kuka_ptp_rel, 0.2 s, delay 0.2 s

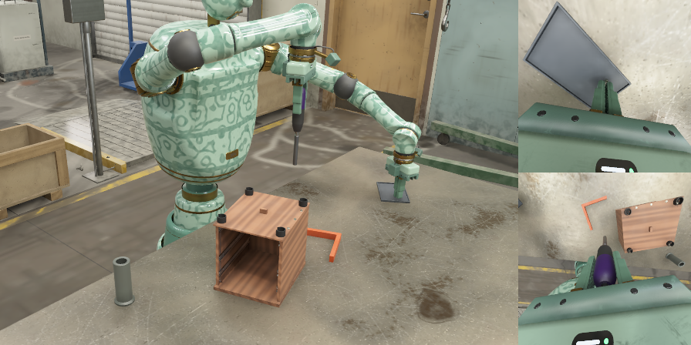R joints 123 26 -92 89 -110 122 2, 482 -111 411, 0 0 -100, 34 -94 0, 31. L joints 72 41 -86 56 -122 82 60, 566 381 19, 0 0 -100, 93 -38 0, 2. Torso joints 321. Base. Camera 1248 -1213 809, -58 71 -40, 77 64 3

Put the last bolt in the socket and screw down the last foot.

R: GRIP(20.8)
L: PTP_REL {A1 0.68, A2 2.11, A3 0.93, A4 5.42, A5 2.41, A6 0.51, A7 -5.25}
L: GRIP(4.9)
